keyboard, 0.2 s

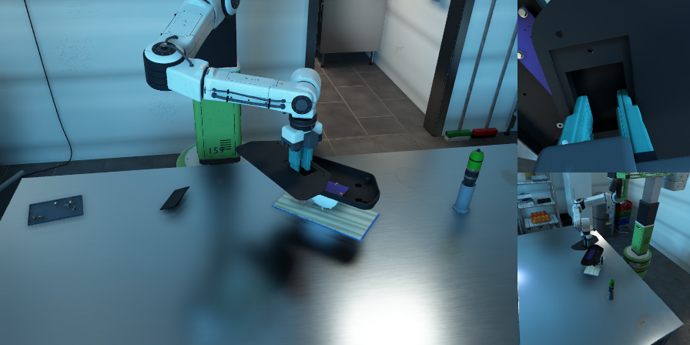R 111 662 1036, 1 100 0, -82 1 -57, 27. Base. Camera 844, 0 55 84, 100 0 0

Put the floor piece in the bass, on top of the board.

> d42 f5 w21 i1 q10 z13
